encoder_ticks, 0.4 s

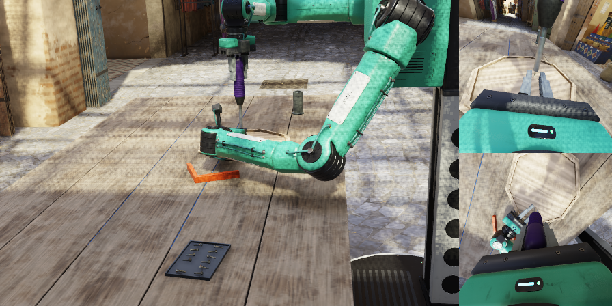R joints 88 22 -83 101 -91 96 -56, 543 -28 255, 0 0 -100, -71 -70 0, 33. L joints 31 20 -42 78 116 -72 93, 544 -16 74, -26 -96 -13, -97 26 0, 16. Torso joints 636. Base. Camera 268 1773 589, 17 -94 -31, -99 -16 -5
3051,2304,1099,3201,1017,3142,1409,33,2400,2278,1567,2936,3369,1227,3104,16,636,0,0,2048

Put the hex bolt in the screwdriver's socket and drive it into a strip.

3051,2311,1101,3210,1016,3141,1411,23,2460,2355,1512,3028,3259,1249,3249,16,636,0,0,2048
